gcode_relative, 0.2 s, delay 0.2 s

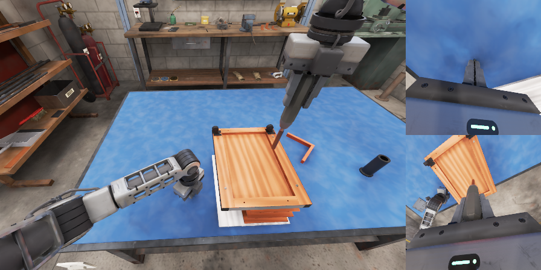R 422 -206 1171, 1 0 -100, -21 -98 0, 29. L 395 45 772, 0 0 -100, 82 -57 0, 2. Base. Head 0 45. Camera 121 0 1366, 71 0 -71, 0 -100 0

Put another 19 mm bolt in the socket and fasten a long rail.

T1 G91 G1 X0.0 Y0.0 Z0.0 A0.0 B0.0 C0.0 S0.0
T2 G91 G1 X0.0 Y0.0 Z7.0 A0.2 B-0.1 C0.5 S2.5
